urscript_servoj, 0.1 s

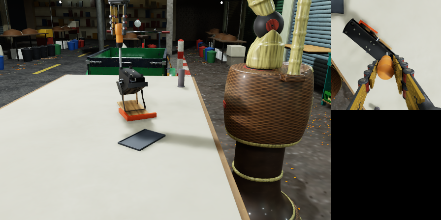R joints 3 25 14 71 7 70 110, 710 -4 352, 0 11 -99, 91 -42 -4, 36. Torso joints 215. Base. Camera 454 1289 400, 3 -95 -31, -100 -3 1
servoj([0.0496, 0.4424, 0.2457, 1.2319, 0.1174, 1.2182, 1.9196])
rq_move(185)
set_torso([0.215])
set_base([0.000, 0.000, 0.0000])

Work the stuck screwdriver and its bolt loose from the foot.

servoj([0.0415, 0.4478, 0.2469, 1.2302, 0.0953, 1.2176, 1.9348])
rq_move(217)
set_base([0.000, 0.000, 0.0001])
